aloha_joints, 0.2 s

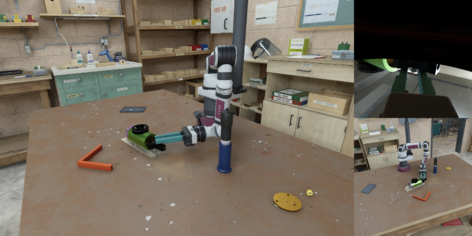R joints -55 73 121 -141 112 -23, 375 126 62, 94 -34 -3, 34 94 0, 18. Camera 679 774 408, -48 -80 -35, -85 52 -3
[-0.959, 1.275, 2.114, -2.467, 1.954, -0.401, 0.22]

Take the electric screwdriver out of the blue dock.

[-0.962, 1.273, 2.115, -2.463, 1.953, -0.401, 0.22]
